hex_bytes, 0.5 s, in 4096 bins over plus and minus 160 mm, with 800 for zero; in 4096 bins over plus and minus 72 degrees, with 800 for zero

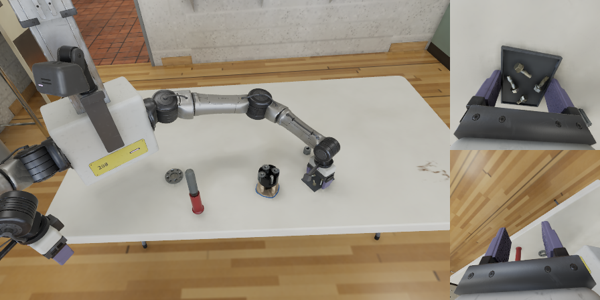R -466 644 297, 0 100 -1, -88 0 48, 56. L 334 927 711, 0 100 0, -52 -1 85, 78. Base. Camera 940, -4 72 69, 100 6 0

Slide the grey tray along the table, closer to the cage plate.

8008008008008008006798438B480E8008008004D9800800800
